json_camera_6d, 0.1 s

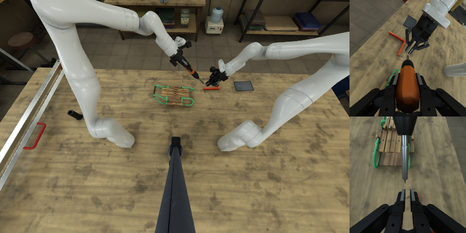R 250 -246 851, -56 32 76, 4 -91 41, 10. L 86 -305 730, 65 36 66, 35 63 -69, 33. Camera 803, 0 -41 -91
{"right": {"position": [0.250, -0.246, 0.851], "rotation": [-0.826, -0.256, -0.502, 0.037, -0.914, 0.405], "gripper": 0.010}, "left": {"position": [0.086, -0.305, 0.730], "rotation": [0.669, -0.686, -0.287, 0.352, 0.632, -0.690], "gripper": 0.033}}

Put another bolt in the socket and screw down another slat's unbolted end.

{"right": {"position": [0.244, -0.243, 0.856], "rotation": [-0.816, -0.262, -0.516, 0.037, -0.913, 0.406], "gripper": 0.006}, "left": {"position": [0.078, -0.303, 0.715], "rotation": [0.760, -0.607, -0.233, 0.332, 0.670, -0.664], "gripper": 0.023}}
